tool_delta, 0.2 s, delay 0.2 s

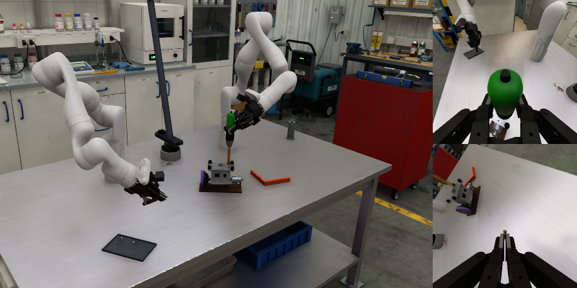R -171 681 1247, 56 68 47, 5 54 -84, 2. L 80 533 1568, -75 55 -36, -43 0 90, 34. Camera 804, 1 36 93, 100 -4 0

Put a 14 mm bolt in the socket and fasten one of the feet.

R512466526515517472498 L497500502500499500466
